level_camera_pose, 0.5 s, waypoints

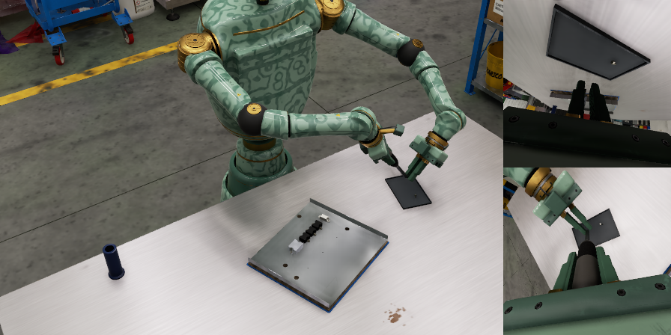R 345 1191 1449, 50 81 29, 8 29 -95, 29. L 430 1315 1498, -58 74 -33, 50 0 -87, 9. Base. Camera 1380, -4 64 77, 100 5 0
R586798612550581529508529405029 L608829624442574467550500413009 B500500500

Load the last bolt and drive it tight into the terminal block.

R572793605537590522504522403000 L610833625446579469573525436010
